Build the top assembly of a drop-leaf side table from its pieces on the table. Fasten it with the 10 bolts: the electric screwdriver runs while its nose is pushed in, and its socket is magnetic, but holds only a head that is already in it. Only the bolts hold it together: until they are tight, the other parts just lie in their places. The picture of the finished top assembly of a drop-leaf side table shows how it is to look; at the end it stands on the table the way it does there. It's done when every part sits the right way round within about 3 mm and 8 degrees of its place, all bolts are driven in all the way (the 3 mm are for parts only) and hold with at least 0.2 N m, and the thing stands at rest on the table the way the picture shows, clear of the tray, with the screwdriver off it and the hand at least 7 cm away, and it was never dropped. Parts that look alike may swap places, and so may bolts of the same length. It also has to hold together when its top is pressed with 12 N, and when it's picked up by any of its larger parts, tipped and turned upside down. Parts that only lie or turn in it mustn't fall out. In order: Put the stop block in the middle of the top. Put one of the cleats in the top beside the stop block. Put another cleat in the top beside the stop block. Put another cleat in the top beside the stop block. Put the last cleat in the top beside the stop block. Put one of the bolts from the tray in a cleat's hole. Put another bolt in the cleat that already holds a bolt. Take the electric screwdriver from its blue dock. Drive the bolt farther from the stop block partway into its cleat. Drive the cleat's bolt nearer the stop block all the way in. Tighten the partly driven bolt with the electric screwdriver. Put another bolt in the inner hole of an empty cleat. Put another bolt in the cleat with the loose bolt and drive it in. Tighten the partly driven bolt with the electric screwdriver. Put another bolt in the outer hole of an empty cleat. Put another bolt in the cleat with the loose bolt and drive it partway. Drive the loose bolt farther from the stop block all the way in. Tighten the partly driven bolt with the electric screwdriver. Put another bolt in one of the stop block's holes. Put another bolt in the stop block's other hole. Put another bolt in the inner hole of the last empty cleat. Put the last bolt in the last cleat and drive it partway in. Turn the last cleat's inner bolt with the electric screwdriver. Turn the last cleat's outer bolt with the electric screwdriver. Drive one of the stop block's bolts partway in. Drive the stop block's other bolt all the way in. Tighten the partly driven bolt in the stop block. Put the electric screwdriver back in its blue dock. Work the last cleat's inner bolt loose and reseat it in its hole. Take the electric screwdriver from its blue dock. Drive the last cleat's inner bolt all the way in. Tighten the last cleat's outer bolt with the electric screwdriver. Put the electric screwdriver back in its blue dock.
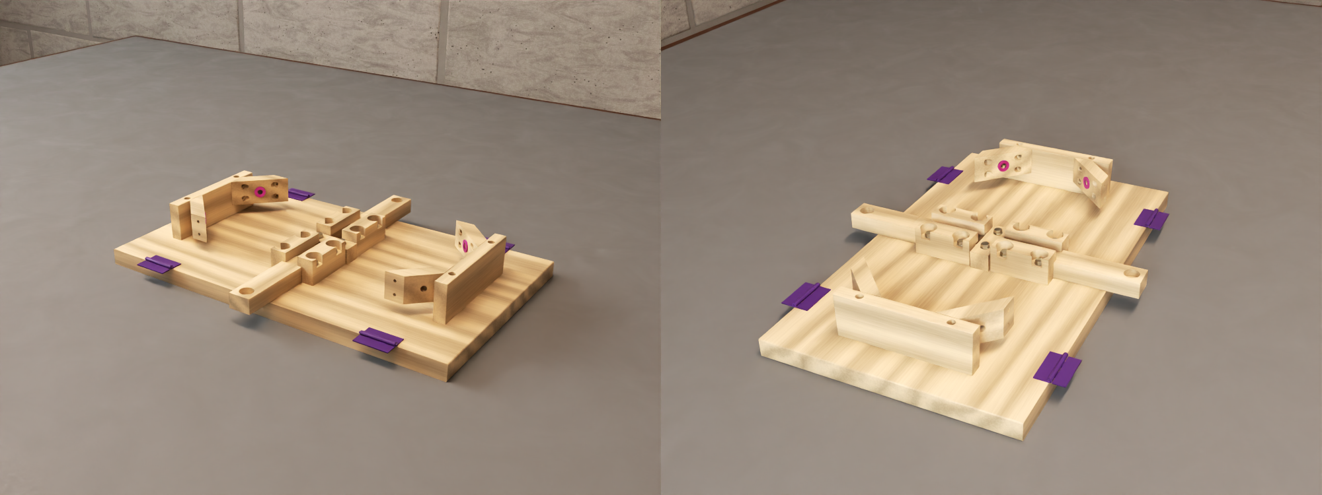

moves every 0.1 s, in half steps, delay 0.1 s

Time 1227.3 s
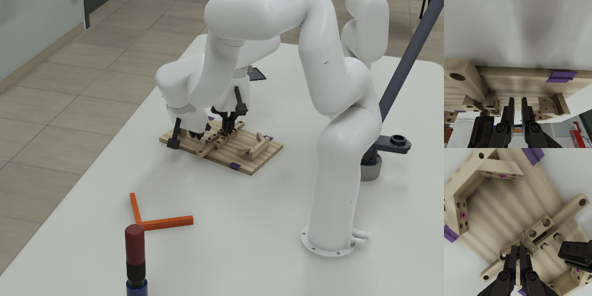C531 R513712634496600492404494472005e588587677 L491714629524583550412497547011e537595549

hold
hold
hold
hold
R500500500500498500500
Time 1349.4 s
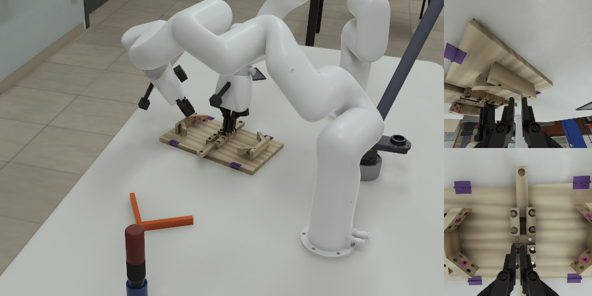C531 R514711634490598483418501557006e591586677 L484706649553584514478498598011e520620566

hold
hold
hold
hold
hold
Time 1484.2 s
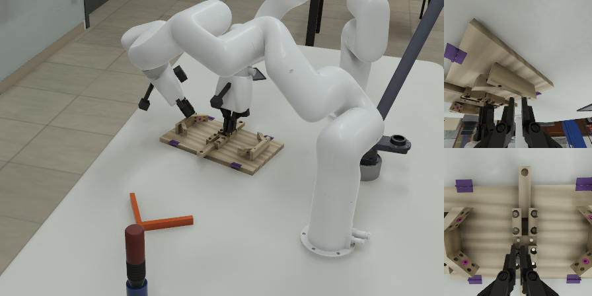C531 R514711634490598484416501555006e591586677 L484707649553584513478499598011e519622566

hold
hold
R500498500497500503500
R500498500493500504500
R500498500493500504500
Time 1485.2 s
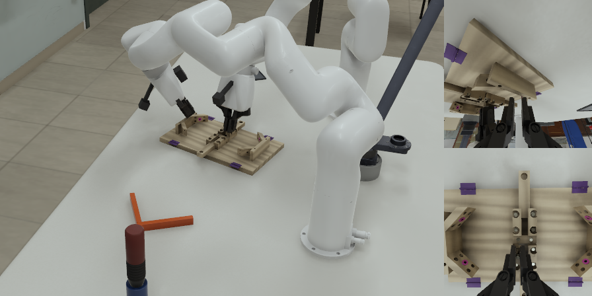C531 R514711634486597478416500555006e592585677 L484707649553584513478499598011e519622566

hold
R500498500498500501500
hold
hold
hold
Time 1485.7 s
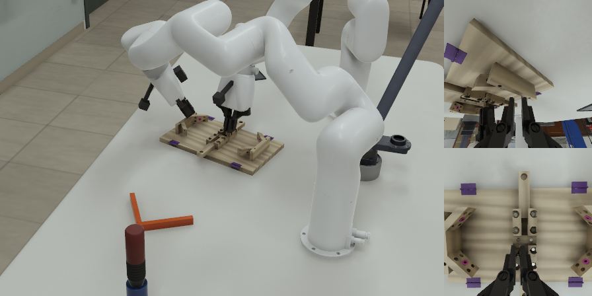C531 R514711634486596477416501555006e592585677 L484707649553584513478499598011e519622566

hold
hold
hold
hold
hold
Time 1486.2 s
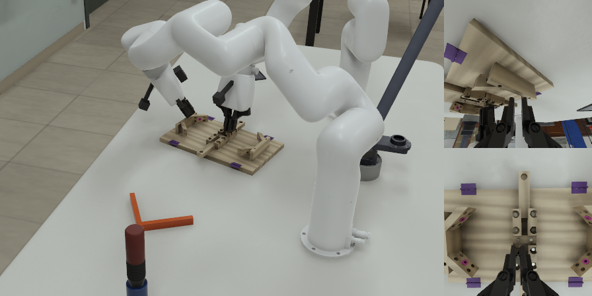C531 R514711634486596477416501555006e592585677 L484707649553584513478499598011e519622566

hold
R499498498498500501500
R500498500495500504500
R500498500493500504500
R500498500493500504500
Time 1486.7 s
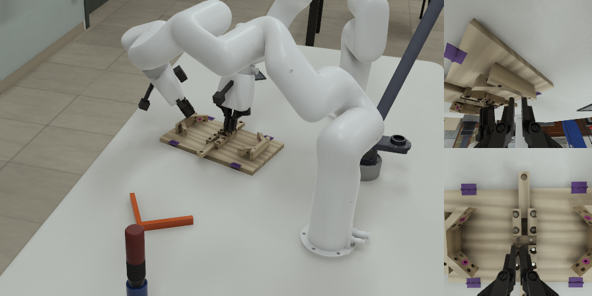C531 R514711634484596475416501555006e593585677 L484707649553584513478499598011e519622566

R500498500493500504500
R500498500494500506500
R500498500494500506500
hold
hold
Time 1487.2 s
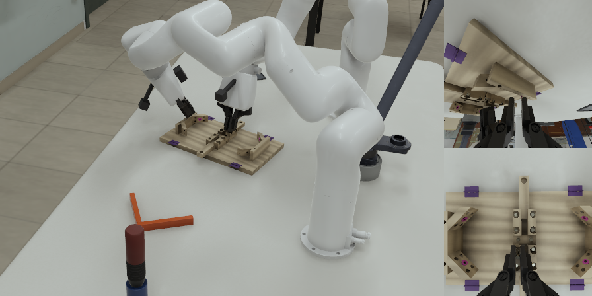C531 R514711634481594471416500555006e593585677 L484707649553584513478499598011e519622566

hold
hold
hold
hold
hold
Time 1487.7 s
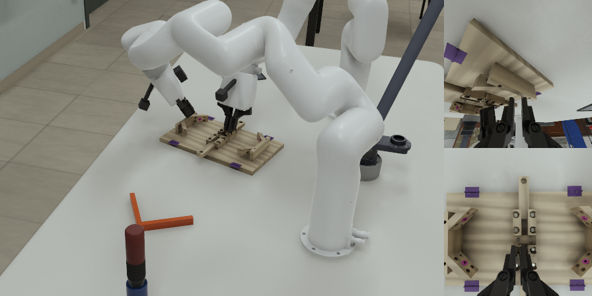C531 R514711634481594471416500555006e593585677 L484707649553584513478499598011e519622566

hold
hold
hold
hold
hold
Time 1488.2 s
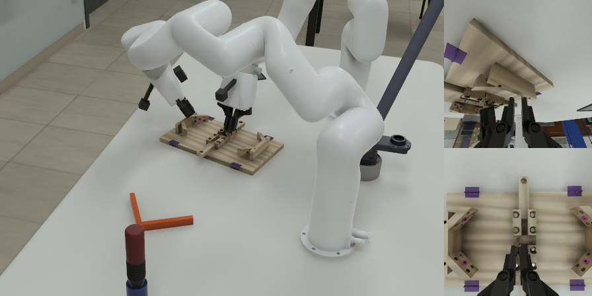C531 R514711634481594471416500555006e593585677 L484707649553584513478499598011e519622566

hold
R500498500498500501500
R500498500494500502500
R500498500493500504500
R500498500493500504500
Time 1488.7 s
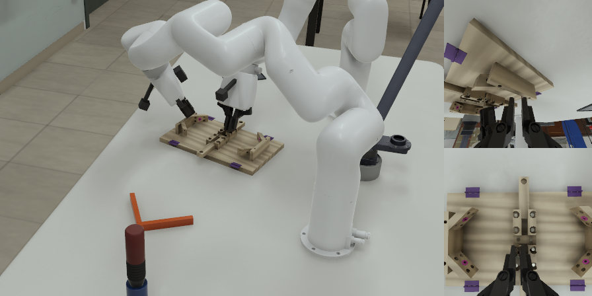C531 R515711634480593469416501555006e594585677 L484707649553584513478499598011e519622566

R500498500493500504500
R500498500493500504500
R500498500493500504500
hold
hold
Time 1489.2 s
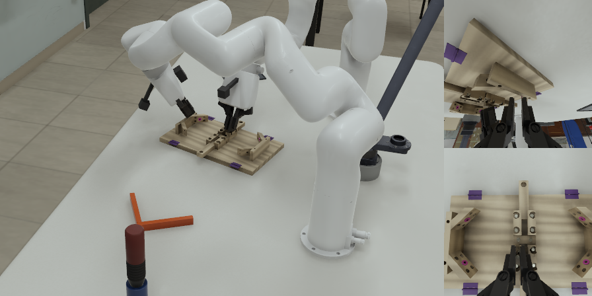C531 R515711634477590464416501555006e594585677 L484707649553584513478499598011e519622566

hold
hold
hold
hold
hold
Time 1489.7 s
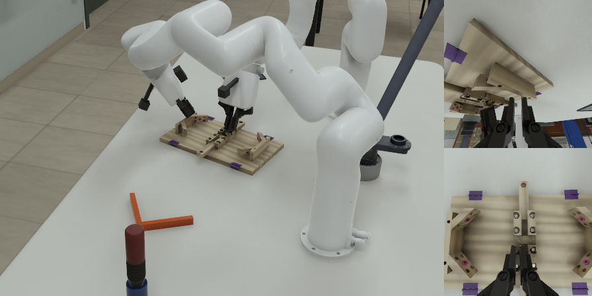C531 R515711634477590464416501555006e594585677 L484707649553584513478499598011e519622566

hold
hold
hold
hold
hold
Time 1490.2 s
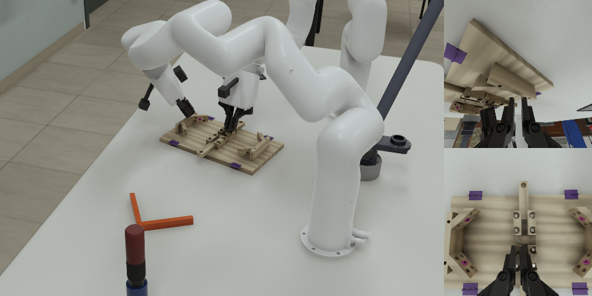C531 R515711634477590464416501555006e594585677 L484707649553584513478499598011e519622566

hold
R500498500497500503500
R500498500495500504500
R500498500493500504500
R500498500493500504500
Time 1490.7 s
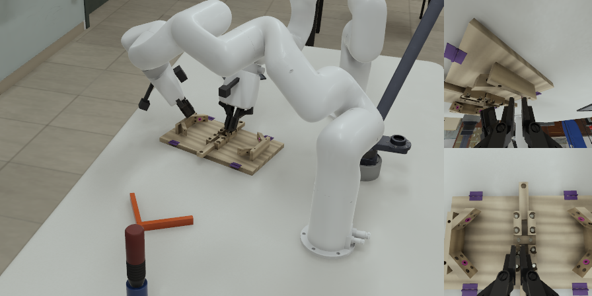C531 R515710634476589462416500555006e594585677 L484707649553584513478499598011e519622566

R500498500493500504500
R498498501493500504500
R498498501493500504500
hold
hold
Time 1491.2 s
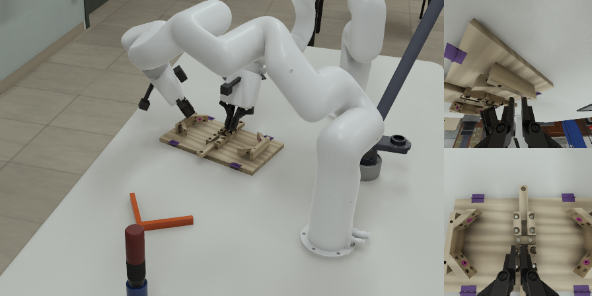C531 R515710635473586457416500555006e594585678 L484707649553584513478499598011e519622566

hold
hold
hold
hold
hold
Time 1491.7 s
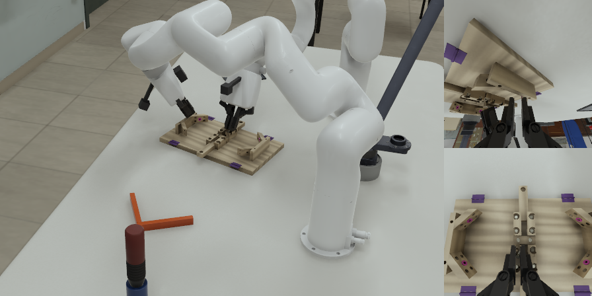C531 R515710635473586457416500555006e594585678 L484707649553584513478499598011e519622566

hold
hold
hold
hold
hold
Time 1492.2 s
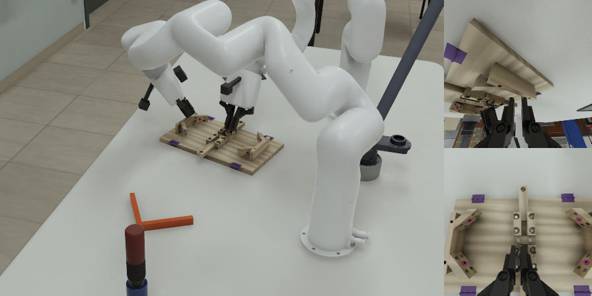C531 R515710635473586457416500555006e594585678 L484707649553584513478499598011e519622566

hold
hold
hold
hold
hold
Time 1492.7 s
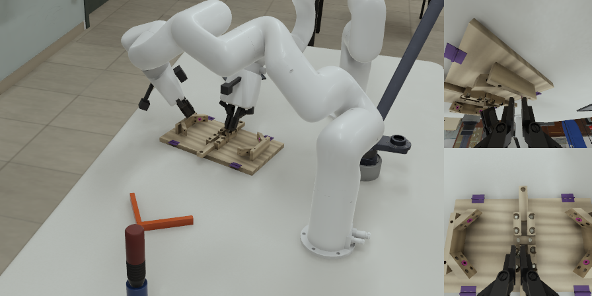C531 R515710635473586457416500555006e594585678 L484707649553584513478499598011e519622566

hold
hold
hold
hold
hold
